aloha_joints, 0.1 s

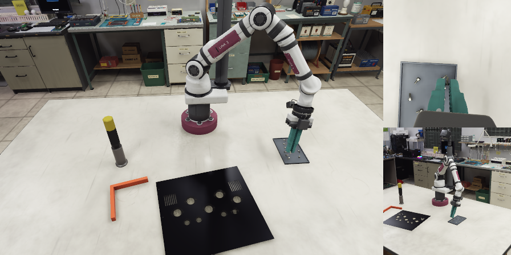R joints -64 43 101 -39 47 72, 247 339 51, 26 -13 -96, -1 -99 13, 6. Camera 883 -28 675, -78 -1 -62, 2 100 -3
[-1.111, 0.743, 1.762, -0.685, 0.812, 1.265, 0.08]

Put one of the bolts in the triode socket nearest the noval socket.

[-1.085, 0.743, 1.763, -0.818, 0.922, 0.974, 0.00]
